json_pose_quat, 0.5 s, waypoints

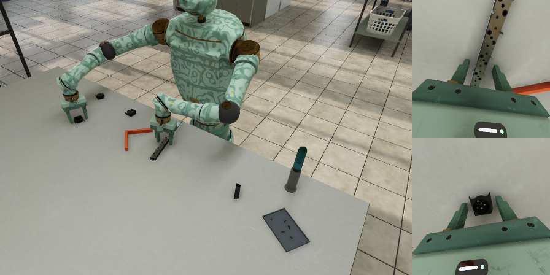R 554 -442 15, 0 -1 -100, 93 -36 0, 64. L 436 30 18, 1 -2 -100, 32 -95 2, 52. Base. Camera 1176 735 866, -65 -42 -63, -56 83 3
{"right": {"position": [0.554, -0.442, 0.015], "rotation": [0.003, 0.824, 0.567, -0.002], "gripper": 0.064}, "left": {"position": [0.436, 0.030, 0.018], "rotation": [0.010, 0.987, 0.161, 0.005], "gripper": 0.052}, "base": [0.000, 0.000, 0.000]}

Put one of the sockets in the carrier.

{"right": {"position": [0.554, -0.441, 0.013], "rotation": [0.003, 0.824, 0.567, -0.001], "gripper": 0.024}}
